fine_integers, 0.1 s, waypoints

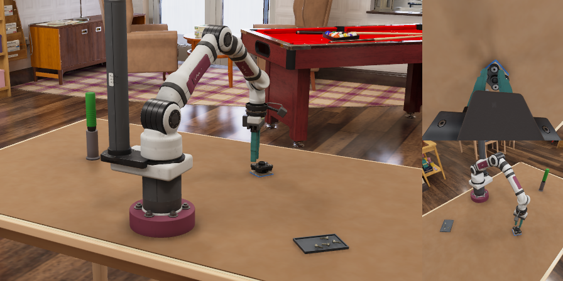R 482 -46 57, -1 1 -100, 98 18 0, 21. Camera -1351 -843 701, 85 44 -28, 46 -89 1
48186,-4633,5712,-19989,-24089,-78,2141

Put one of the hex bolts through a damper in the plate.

46448,-6086,7230,-20825,-23364,-65,1441
